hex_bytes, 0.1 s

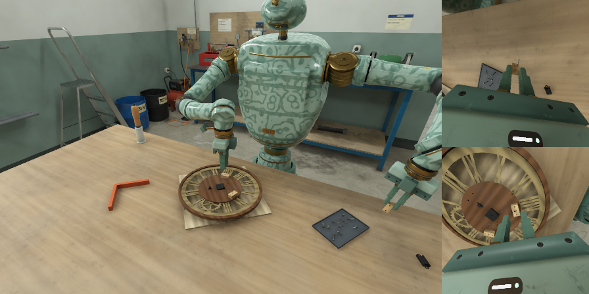R 6 485 741, 1 100 0, 31 -1 95, 23. L 519 501 535, -16 98 9, 64 17 -75, 15. Base. Camera 578, -1 49 87, 100 1 0

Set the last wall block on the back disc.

800800800800800800CA67956E381A8837E270CFEF800800800
